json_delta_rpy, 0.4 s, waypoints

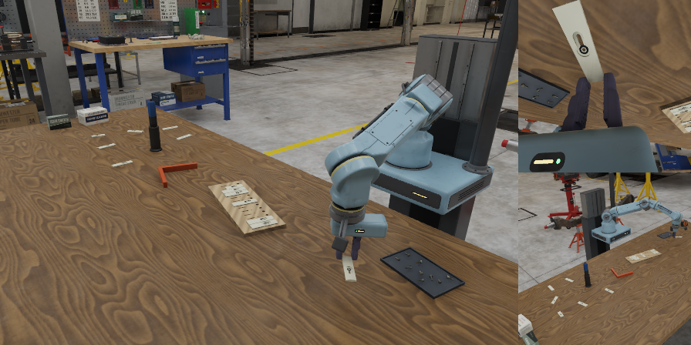R 699 250 70, -3 -3 -100, 72 -70 0, 19. Base. Camera 1271 677 551, -58 -71 -40, -77 63 0

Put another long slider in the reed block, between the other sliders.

{"arm": {"position": {"x": 0.5, "y": -0.7, "z": -0.4}, "rotation": {"roll": 0.1, "pitch": 0.0, "yaw": 0.0}, "grip": 0.17}, "base": {"forward": -0.3, "left": -113.0, "turn_left": 0.0}}
